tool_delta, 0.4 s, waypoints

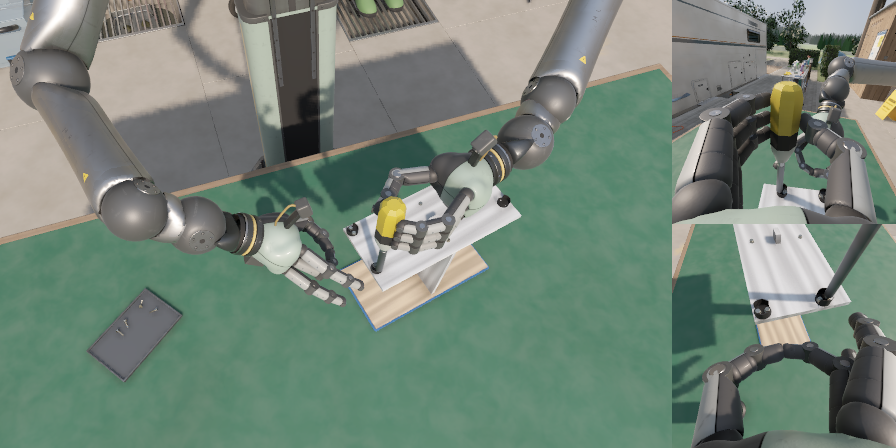R 8 689 335, 78 61 14, 27 -13 -95, 0, tips 0 -8 128, 23 77 145, 0 4 130, -23 78 145. L 86 523 300, -83 -1 -56, -56 1 83, 27, tips 0 24 144, 23 -21 146, 0 -20 146, -23 -20 147. Base. Camera 1634, 2 87 49, 100 -2 0

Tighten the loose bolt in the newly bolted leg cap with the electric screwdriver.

R500500500t500504498i500500501m500493496r500501500 L497500500500500500485t500475490i500514495m500513496r500514496
